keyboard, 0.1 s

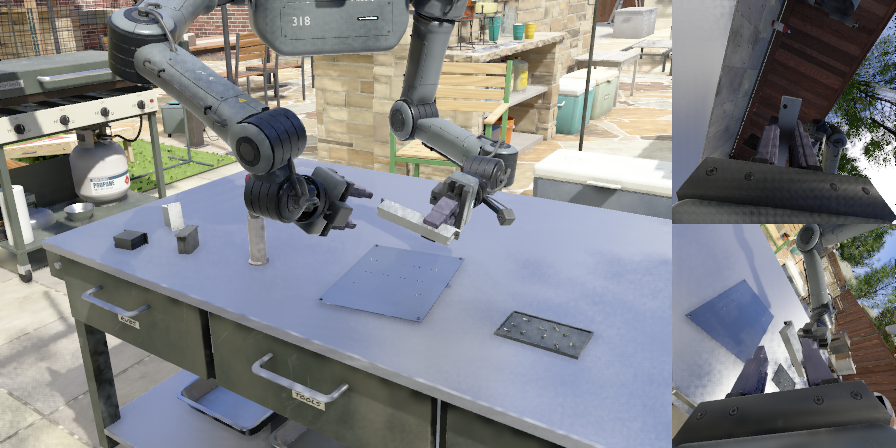R 21 348 983, 53 37 76, 49 -87 8, 47. L 154 398 1010, -57 20 -80, 8 -95 -30, 19. Base. Camera 601, -1 36 93, 100 3 0

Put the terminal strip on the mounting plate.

R> d5 r2 w9 i2 l3 x4 L> a9 r10 w12 k4 j4 x12
